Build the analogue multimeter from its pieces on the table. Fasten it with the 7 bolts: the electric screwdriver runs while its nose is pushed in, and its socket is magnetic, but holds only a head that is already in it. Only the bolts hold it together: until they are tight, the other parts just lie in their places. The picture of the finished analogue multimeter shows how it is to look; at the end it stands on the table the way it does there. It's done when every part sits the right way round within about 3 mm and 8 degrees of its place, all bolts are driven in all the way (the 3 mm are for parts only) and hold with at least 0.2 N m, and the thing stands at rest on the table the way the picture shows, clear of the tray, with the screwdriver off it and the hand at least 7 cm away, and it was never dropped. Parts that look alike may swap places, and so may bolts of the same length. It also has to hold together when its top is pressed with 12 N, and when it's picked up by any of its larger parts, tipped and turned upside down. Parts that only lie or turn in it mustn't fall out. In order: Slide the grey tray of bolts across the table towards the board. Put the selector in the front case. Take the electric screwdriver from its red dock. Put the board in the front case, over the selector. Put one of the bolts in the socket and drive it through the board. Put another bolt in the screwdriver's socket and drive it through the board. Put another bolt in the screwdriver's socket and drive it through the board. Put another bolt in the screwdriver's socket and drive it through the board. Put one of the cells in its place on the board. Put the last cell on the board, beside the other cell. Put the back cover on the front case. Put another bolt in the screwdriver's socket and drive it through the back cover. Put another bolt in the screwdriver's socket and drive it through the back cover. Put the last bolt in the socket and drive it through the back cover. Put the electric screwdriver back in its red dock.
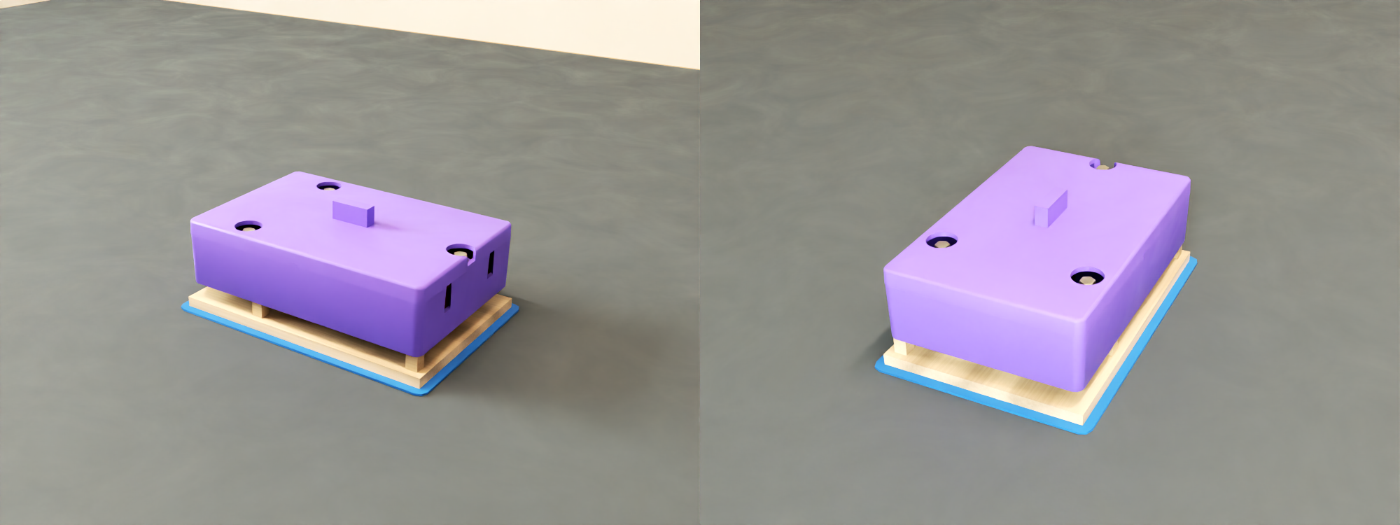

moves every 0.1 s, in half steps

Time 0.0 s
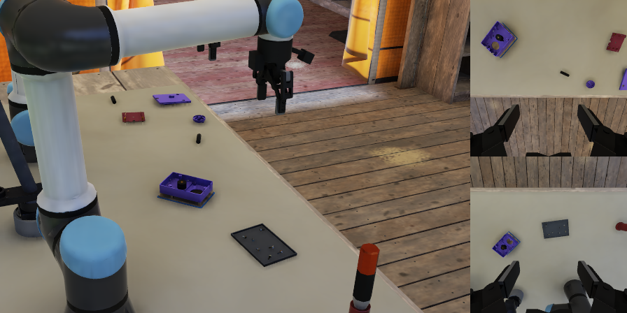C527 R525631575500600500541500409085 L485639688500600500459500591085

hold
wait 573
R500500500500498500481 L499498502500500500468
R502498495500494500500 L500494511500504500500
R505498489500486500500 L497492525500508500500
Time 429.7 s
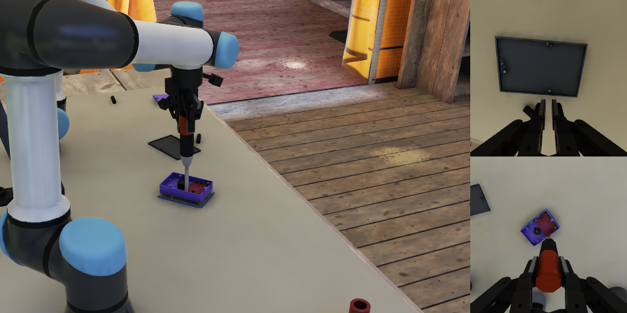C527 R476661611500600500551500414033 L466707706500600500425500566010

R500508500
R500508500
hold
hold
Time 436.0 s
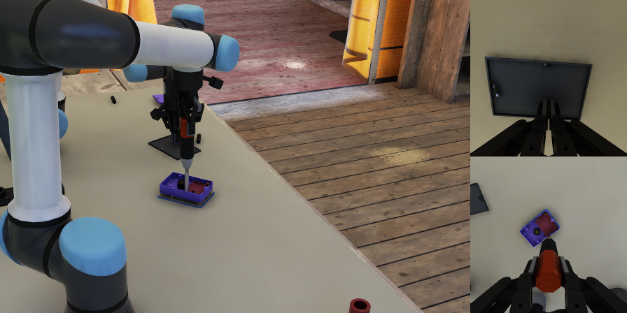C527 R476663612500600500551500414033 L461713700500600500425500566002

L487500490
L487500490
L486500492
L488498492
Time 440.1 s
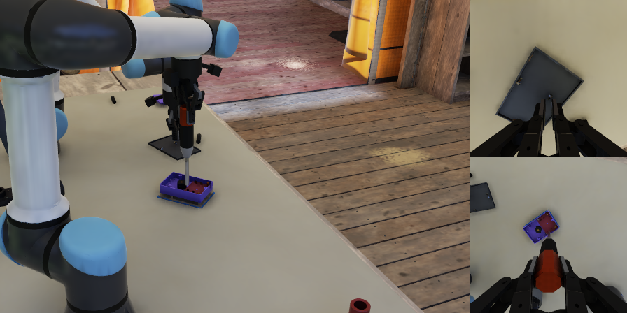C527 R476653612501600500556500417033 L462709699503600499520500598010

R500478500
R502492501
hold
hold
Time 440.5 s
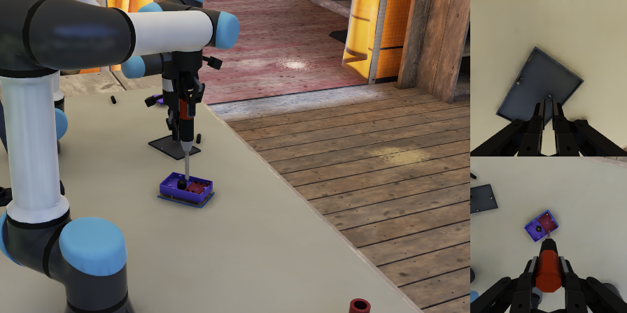C527 R476650612501600500556500417033 L462709699503600499520500598010

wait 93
L502500501500510500500
L503502499500522500500
L501502498500528500500
L501500498500530500500
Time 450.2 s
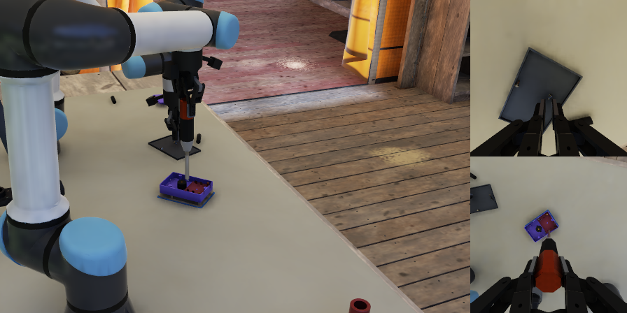C527 R476650612501600500556500417033 L462710698503600499533500594010

L503500499500530500500
L503500497500530500500
L503500497500528500500
L503500497500528500500
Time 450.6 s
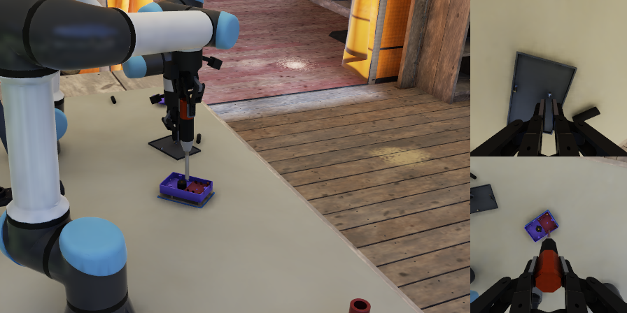C527 R476650612501600500556500417033 L463710698503600498553500585010

L502504496500526500500
L501510498500522500500
L501514498500518500500
L501512498500514500500
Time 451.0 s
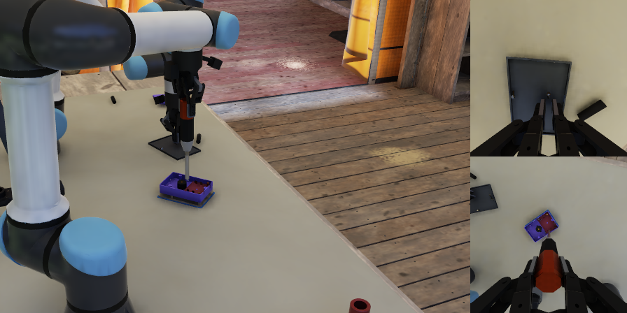C527 R476650612501600500556500417033 L463711697502600497567500574010

L500510500
L500508500
L500506500
L500506500
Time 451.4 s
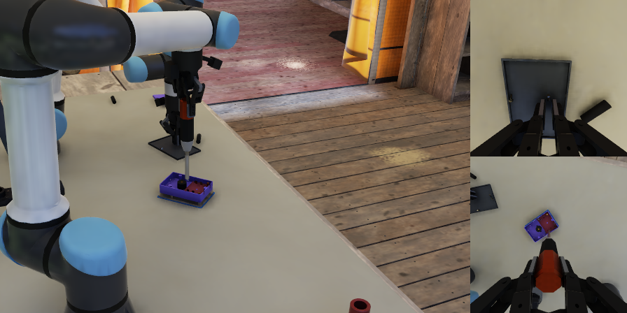C527 R476650612501600500556500417033 L463713697502600497569500572010

hold
L500504500
L500500500
L500500500
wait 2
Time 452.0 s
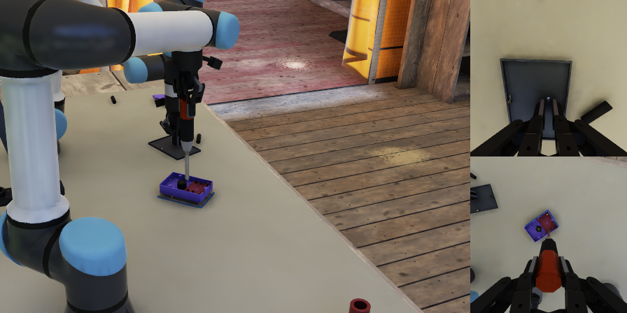C527 R476650612501600500556500417033 L463714697502600497569500572010

hold
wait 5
L500500500500500500490
hold
hold
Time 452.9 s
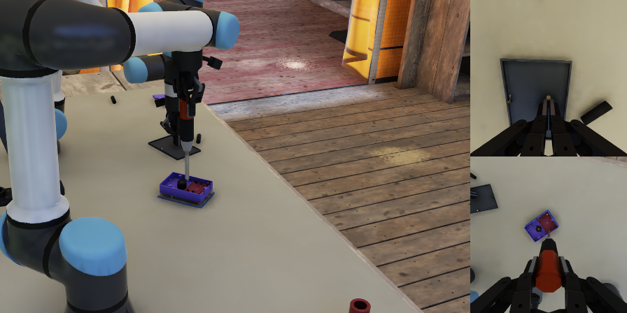C527 R476650612501600500556500417033 L463714697502600497569500572002

hold
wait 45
L500498500
L501498498
L501498498
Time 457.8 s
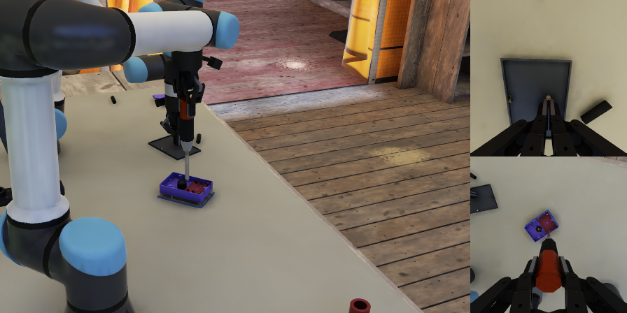C527 R476650612501600500556500417033 L463713697502600497569500572002

L500498500500500500514
L500498500500500500504
hold
hold
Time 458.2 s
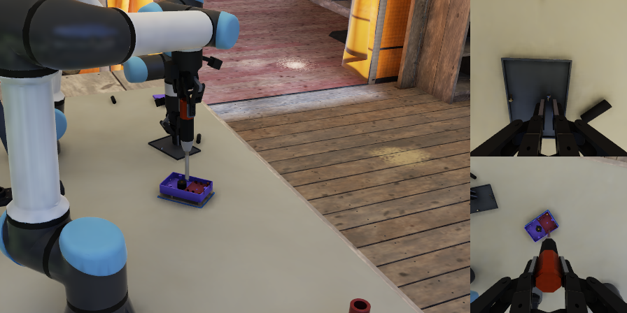C527 R476650612501600500556500417033 L463713697502600498569500572010

hold
L500496500
L500490500
L500484500
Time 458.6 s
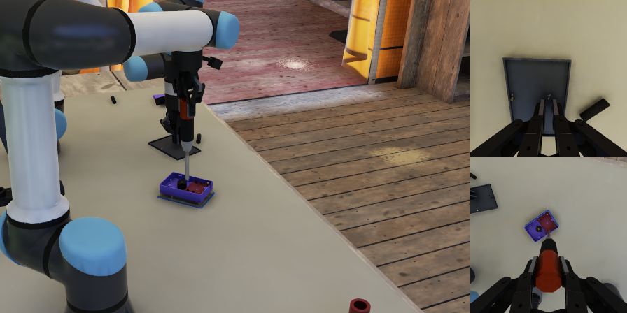C527 R476650612501600500556500417033 L463712697502600498569500572010

L500482500500502500500
L498486499
hold
hold
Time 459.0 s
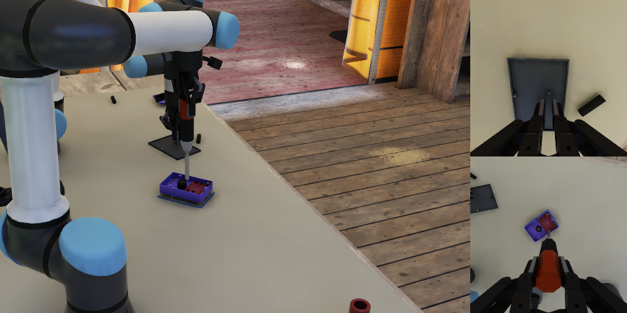C527 R476650612501600500556500417033 L463709697502600498570500572010

hold
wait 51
L500502500500498500500
L502506501500496500500
L502510501
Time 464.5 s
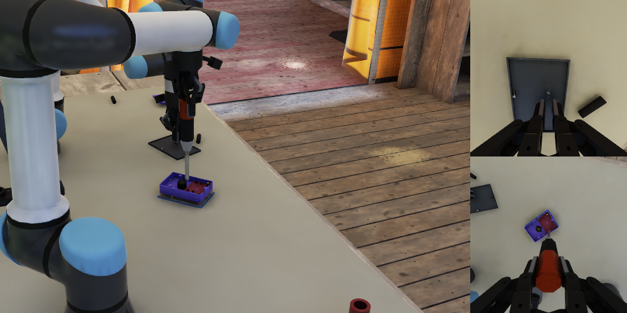C527 R476650612501600500556500417033 L463710697502600497568500573010

L500510500500498500500
L500510500
L500510500
L500508500
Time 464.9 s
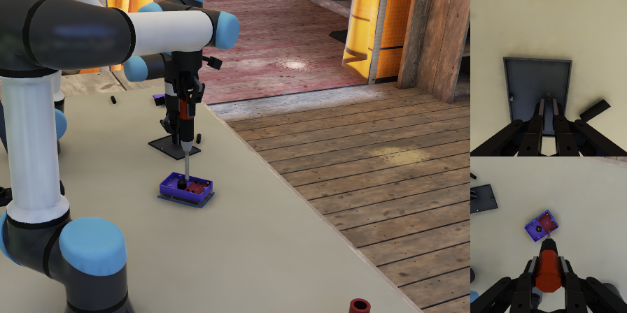C527 R476650612501600500556500417033 L463713697502600497568500573010

L500506500
L499506502
hold
L500504500
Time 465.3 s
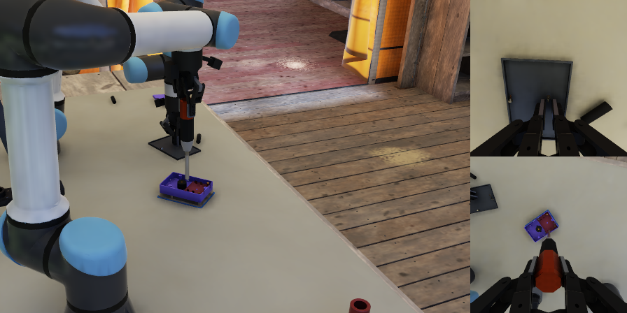C527 R476650612501600500556500417033 L463714697502600498568500573010

hold
L500500500500500500497
hold
hold
hold
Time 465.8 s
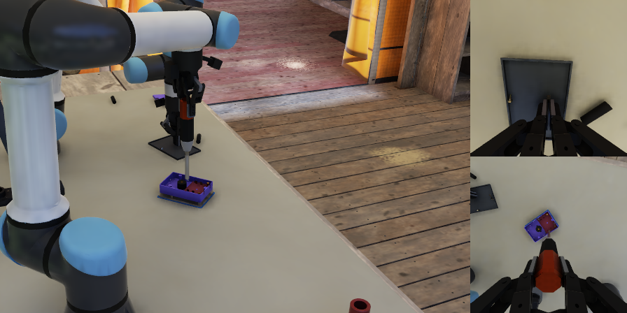C527 R476650612501600500556500417033 L463714697502600498568500573003

hold
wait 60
L498500499500500500497
hold
L500500500
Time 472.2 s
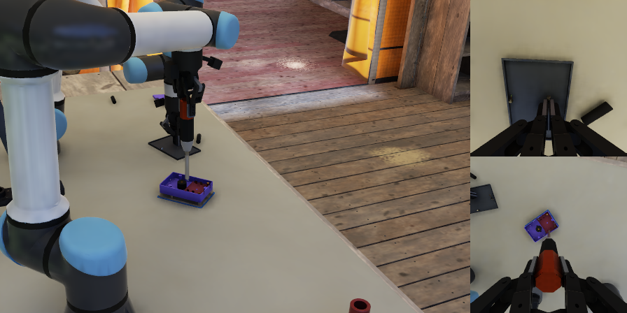C527 R476650612501600500556500417033 L463714697502600498568500573002

hold
hold
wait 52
R499494502 L500498500
R500480511500498500500 L500488500
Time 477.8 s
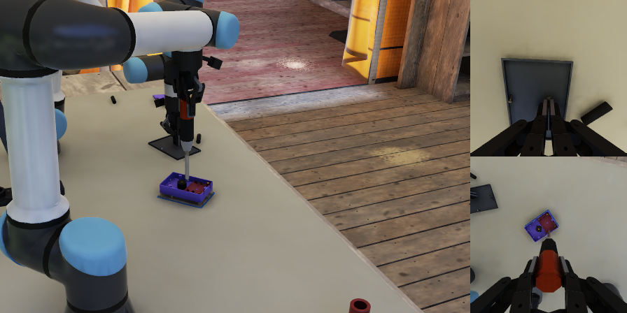C527 R476650612501600500556500417033 L463714697502600498568500573002

R497468525500494500500 L500478500498496499500
R495462555500492500500 L501476498492484499500
R490468581500490500500 L500480496485474500500
R486476599502488501500 L498482495481468503500
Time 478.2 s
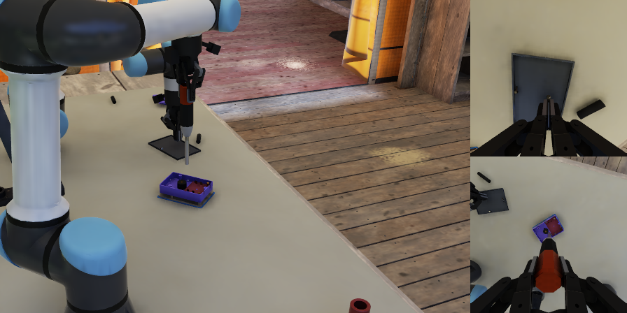C527 R475643623501600500561499420033 L463709697504600492560504580002

R487484602502488501500 L500482496480468504500
R486486604502488501500 L502480495480468504500
R488488604502488501500 L502482490480468504500
R490490590502488501500 L501482487480466506500
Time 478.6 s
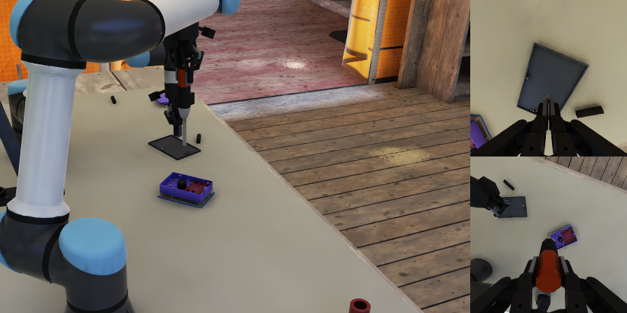C527 R472640645501600500568500426033 L463705695504598479538518591002

R493498574502490501500 L504484486479466508500
R496504549502494501500 L505484485479468508500
R497510525502496501500 L506488483480470511500
R500506509 L506490483480470511500
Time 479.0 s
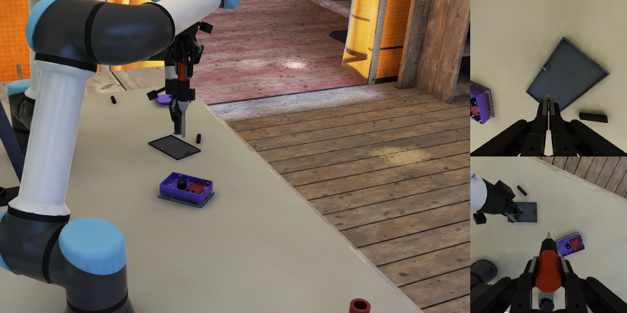C527 R471641657500600501572500430033 L464702692505594466514533593002

R501500503 L505492480480470511500
L505494480479470513500
L505496480480470515500
L502496481480470515500
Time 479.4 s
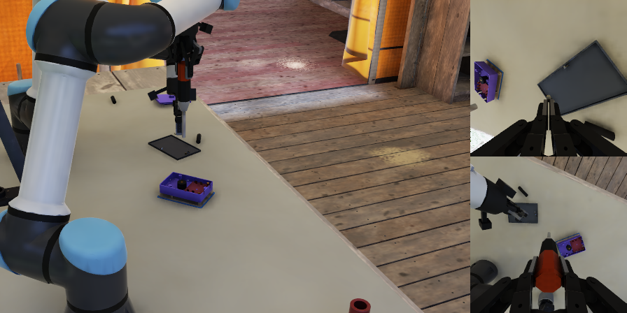C527 R471641657500600501572501430033 L465700688505588453488547588002

L503496479480472515500
L503498479479472517500
L503498479478472519500
L503498479478472519500
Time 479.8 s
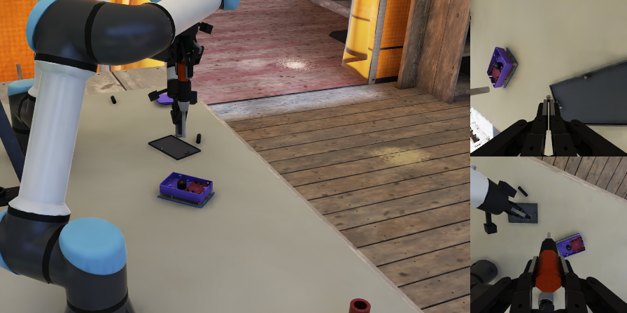C527 R471641657500600501572501430033 L466699683506581442464556575002

L503500479478474519500
L503502479480476520500
L505500480479476521500
L505500480479476521500
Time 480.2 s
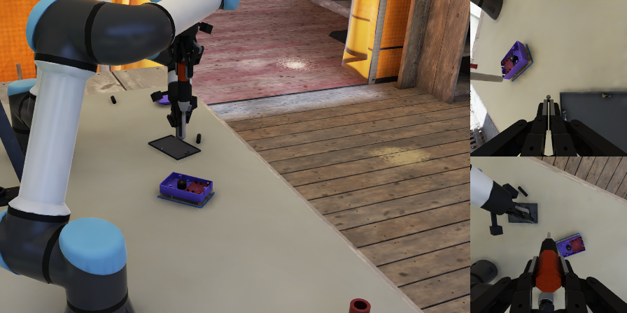C527 R471641657500600501572501430033 L467699678506572431442559557002

L505500480479476521500
L505500478479478523500
L505500478478478525500
L504500477480478526500
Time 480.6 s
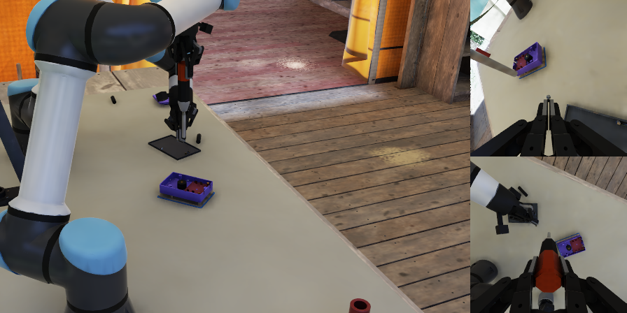C527 R471641657500600501572501430033 L468699674507562422424554536002

L503500479480480526500
L502500481480482526500
L502500481479482528500
L503500479479484528500
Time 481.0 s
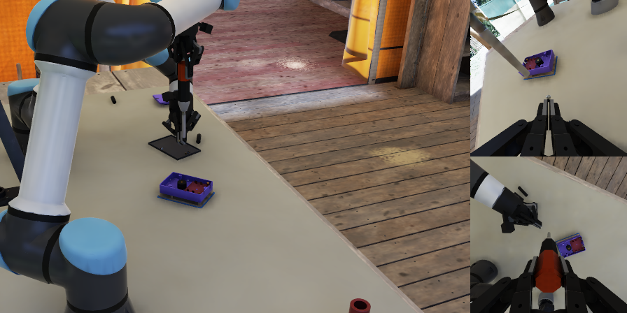C527 R471641657500600501572501430033 L468700670507551414410541517002

L503500479479484528500
L503500479478484530500
L502498481478486530500
L502498481479488528500
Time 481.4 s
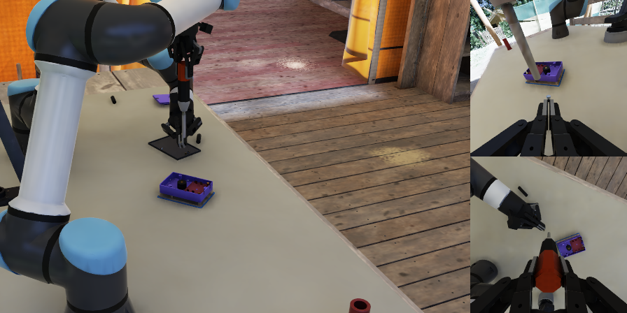C527 R471641657500600501572501430033 L469699665508538408402521501002

L500500480481490529500
L501500483481492527500
L502498486486492522500
L503498484
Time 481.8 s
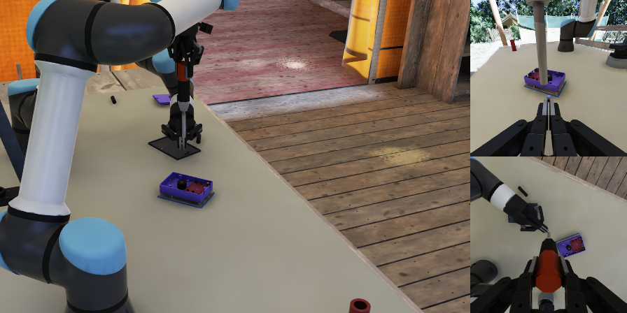C527 R471641657500600501572501430033 L469699661508528404400501492002

L502500481497498503500
L500500489498500499500
hold
hold
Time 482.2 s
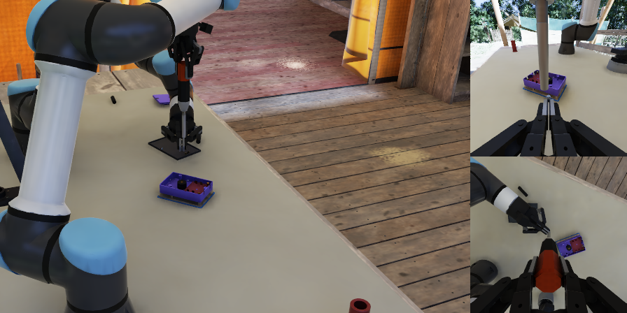C527 R471641657500600501572501430033 L469699659508527404400500492002

hold
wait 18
R497504497
R495512496500502500500
R494514495
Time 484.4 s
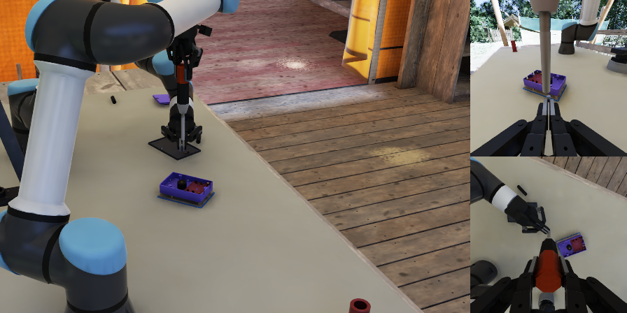C527 R470644656500600501571501430033 L469699659508527404400500492002

R495510496
R497506497
R498506499
R500502500
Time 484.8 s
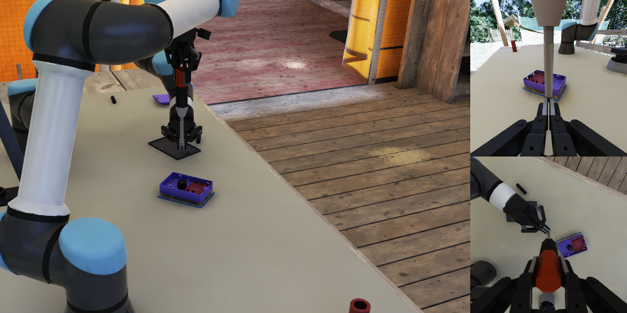C527 R469645656500600501571501430033 L469699659508527404400500492002

hold
hold
R500500500
hold
R500498500
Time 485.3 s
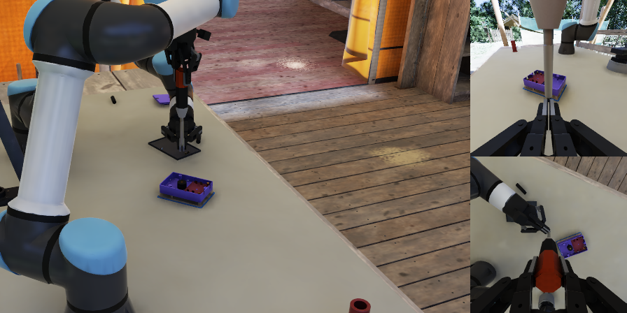C527 R469646656500600501571501430033 L469699659508527404400500492002

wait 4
R501500498
hold
R500500500
R500500500
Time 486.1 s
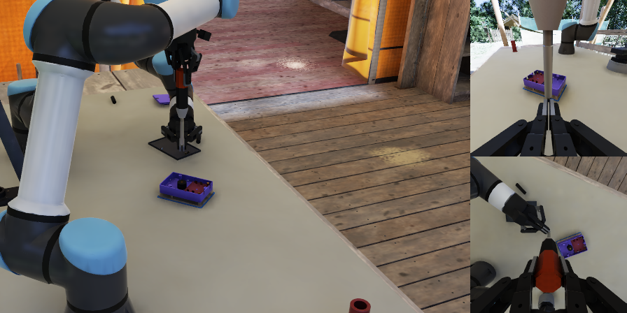C527 R470646656500600501571501430033 L469699659508527404400500492002

R501500498500502500500
R501500498501506498500
R500498500501512498500
R500498500499516497500
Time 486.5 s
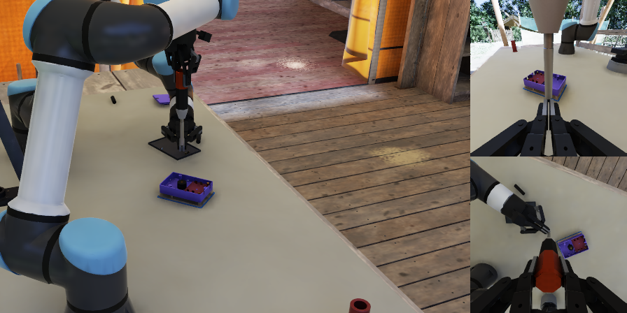C527 R469647655500600501568501426033 L469699659508527404400500492002

R500496500499518497500
R500496500501518498500
R500496500500516500500
R499496502500510500500
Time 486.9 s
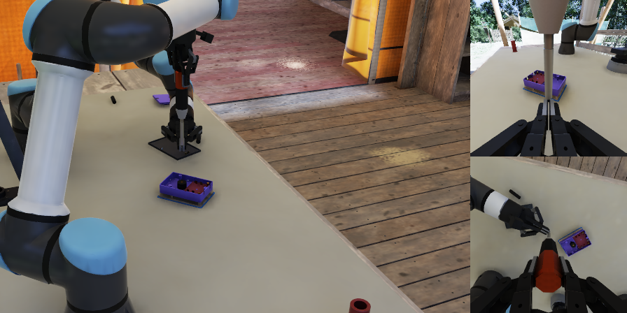C527 R469647655500600501558501418033 L469699659508526404400500492002

R500496500 L500500500
hold
hold
hold
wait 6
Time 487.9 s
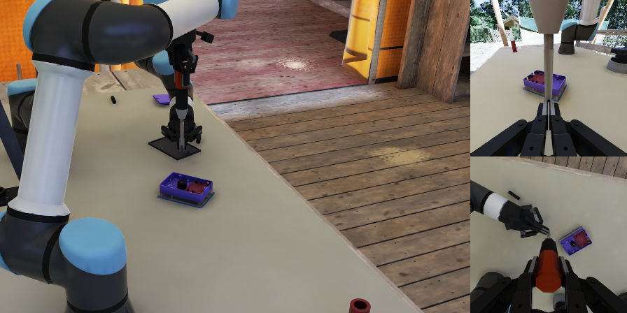C527 R469647655500600501556501417033 L469699659508527404400500492002

L500502500500500500504
hold
R500492500 L499500502
R500488500 L500498509
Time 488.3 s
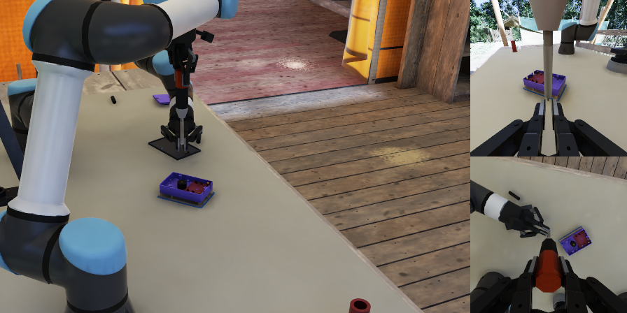C527 R469646655500600501556501417033 L469699659508526404400500492010

R506484492 L500496515505498504500
R517484472 L501496522511496514500
R531488450 L501496527517494521540
R540498435 L503496532522492525540
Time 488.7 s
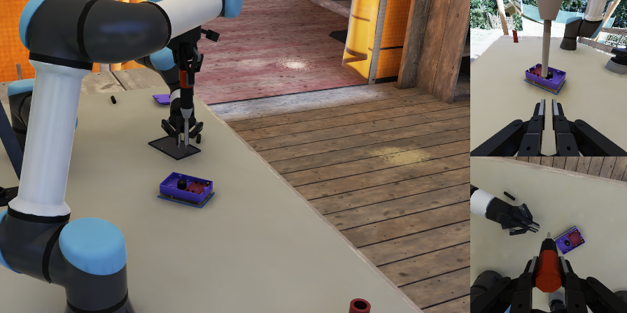C527 R474644648500600502556501417033 L469698664507536407401490488021

R543506427 L505496533523488528540
R546508426 L505498533523486528522
R546508426 L505498533523486526500
R545514428 L506498531523486526500
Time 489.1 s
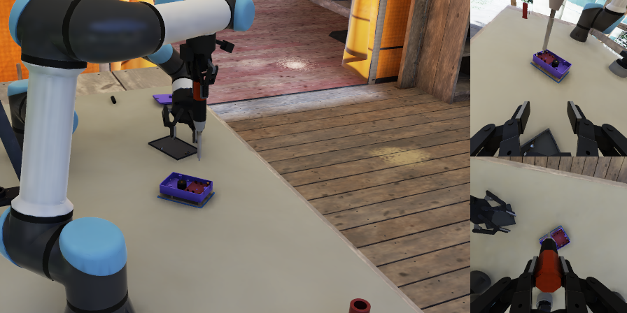C527 R484646632500600502556501417033 L471698672507552415407473475059

R541518433 L506498531523486526500
R534524443 L507500534524484524500
R522524460 L509500535525482522500
R512522479 L509500535525482522500
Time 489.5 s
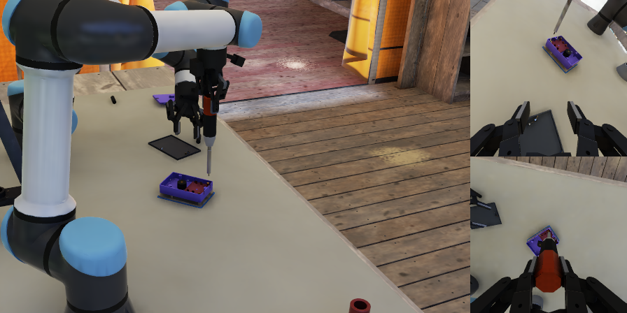C527 R491652621500600502556501417033 L472698679506567426417462459059

R504514491 L507498534523480521500
R501504498 L508498532523478521500
L508500532524478520500
L509500533524478520500
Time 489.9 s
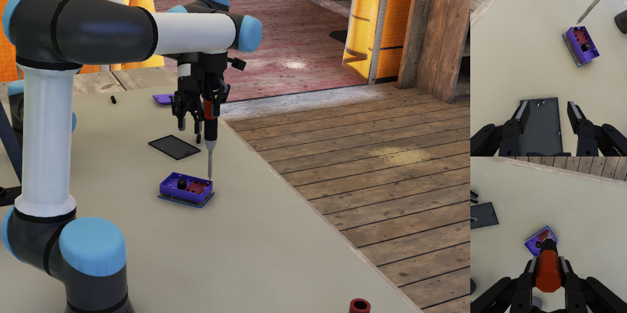C527 R491653621501600501556501417033 L474697686505580440432459440059

L509500533525478518500
L509500533526478516500
L510500531524476515500
L510504531524474515500
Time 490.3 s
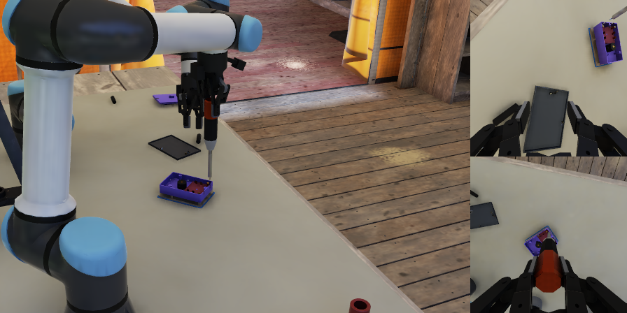C527 R491653621500600501556501417033 L476698693504590456449464422059

L510504531525474513500
L509504533526474511500
R500498500 L509504533526474511500
L509506533525474509500
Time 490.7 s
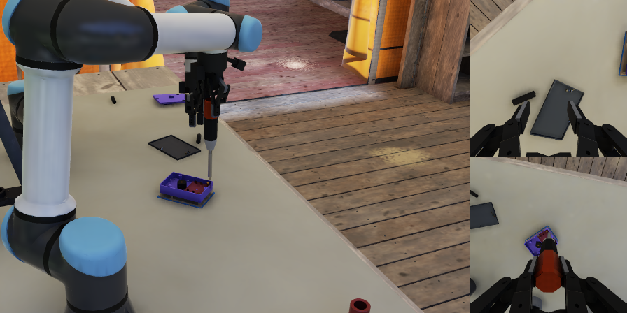C527 R491653621500600501556501417033 L478699701502596473470475408059

L509508533525474507500
L508512532525474507500
L506516527524474506500
L504518520522476505500
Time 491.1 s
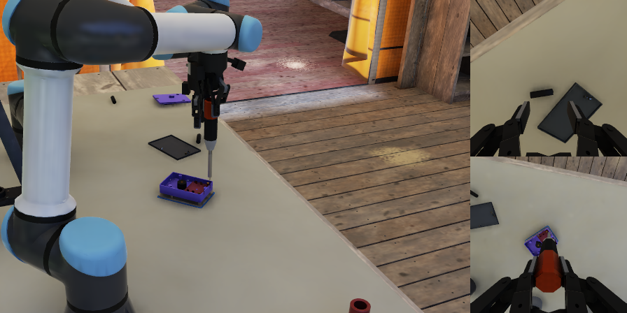C527 R491653621501600501556501417033 L480701707501600491490491401059

L502518514519480502500
L501516507513486501500
L499510502508492501500
hold
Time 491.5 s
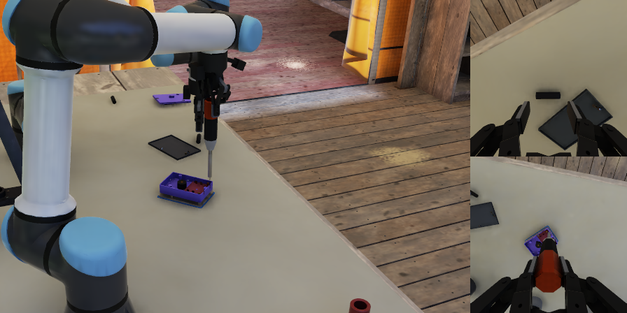C527 R491653621500600501556501417033 L480704709500600499499499400059

hold
L500500500
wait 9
R500500500
R498508499
R496514498
